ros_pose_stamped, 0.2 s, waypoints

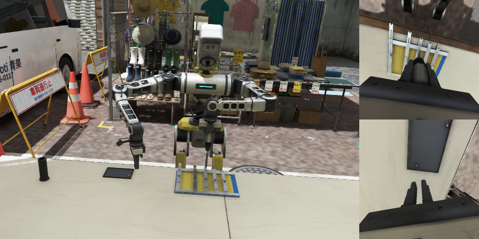R 422 -353 819, -1 2 -100, -95 -32 0, 13. L 365 15 951, -1 0 -100, 3 100 0, 30. Base. Camera 1835 -142 1608, -94 0 -34, -2 100 5
right_pose: {position: {x: 0.4224, y: -0.3535, z: 0.8186}, orientation: {x: -0.813, y: 0.582, z: 0.008, w: 0.004}}
right_gripper: {position: 0.0132}
left_pose: {position: {x: 0.3654, y: 0.0154, z: 0.9506}, orientation: {x: -0.015, y: -1.000, z: 0.002, w: 0.006}}
left_gripper: {position: 0.0299}
base: {forward: 0.0000, left: 0.0000, turn_left: 0.000}

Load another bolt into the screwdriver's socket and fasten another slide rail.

right_pose: {position: {x: 0.4226, y: -0.3554, z: 0.8096}, orientation: {x: -0.808, y: 0.589, z: 0.009, w: -0.002}}
left_pose: {position: {x: 0.3653, y: 0.0155, z: 0.9515}, orientation: {x: -0.015, y: -1.000, z: 0.002, w: 0.005}}
left_gripper: {position: 0.0000}
